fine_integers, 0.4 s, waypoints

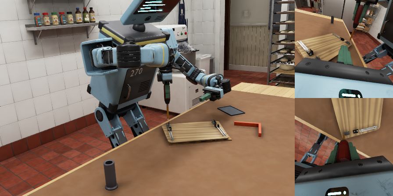R 324 -58 948, 0 1 -100, 69 -72 -1, 30. L 414 140 885, -17 -97 -16, -99 17 0, 0. Base. Camera 1174 -1157 1352, -64 71 -29, 75 65 -6
32374,-5766,94751,-29058,-11704,-78,3047,41370,13974,88489,11887,-14164,10102,0,0,0,0

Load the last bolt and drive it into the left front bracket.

32416,-5869,94030,-29058,-11702,-79,44,41361,13978,88487,11869,-14177,10105,0,0,12,0
